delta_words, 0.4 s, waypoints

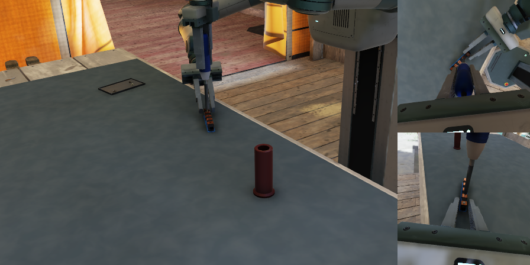R -11 545 1346, 8 53 -85, -100 0 -9, 26. L -9 392 1315, 0 100 0, 50 0 87, 33. Base. Camera 573, -3 42 91, 100 6 0

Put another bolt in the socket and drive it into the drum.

R down 8 near 5 tipaway 0 L right 2 away 1 close 10 B500500500
